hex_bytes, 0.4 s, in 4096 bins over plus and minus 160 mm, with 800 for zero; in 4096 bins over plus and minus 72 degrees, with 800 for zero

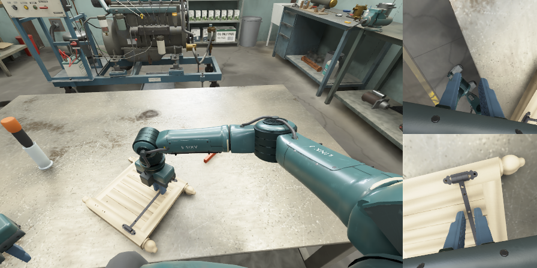R -135 529 337, 0 100 0, 87 0 -50, 16. L -402 473 112, 1 100 -1, 50 0 87, 30. Base. Head -20 41. Camera 578, 0 66 75, 100 0 0

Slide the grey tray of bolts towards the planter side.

85A7FB4FA7FF7FC7FD8D9800800800800800800BA3800800800800800
